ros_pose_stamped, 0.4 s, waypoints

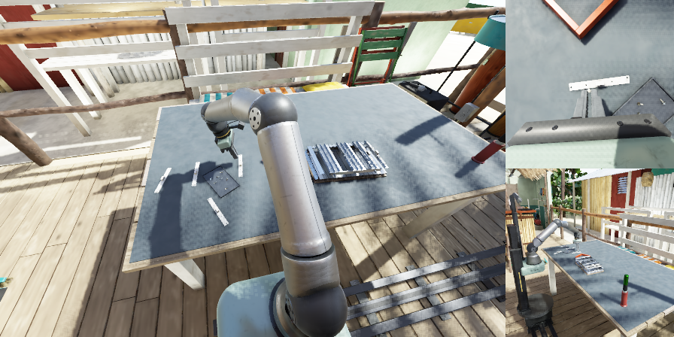R 622 87 46, -7 -32 -95, -98 21 0, 6. Base. Camera 9 134 630, 66 -14 -74, -20 -98 0
pose: {position: {x: 0.6215, y: 0.0866, z: 0.0458}, orientation: {x: 0.622, y: -0.766, z: 0.102, w: 0.129}}
gripper: {position: 0.0061}
base: {forward: 0.0000, left: 0.0000, turn_left: 0.000}

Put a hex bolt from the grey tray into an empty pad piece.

pose: {position: {x: 0.6264, y: 0.0772, z: 0.0326}, orientation: {x: 0.631, y: -0.739, z: 0.151, w: 0.179}}
gripper: {position: 0.0040}
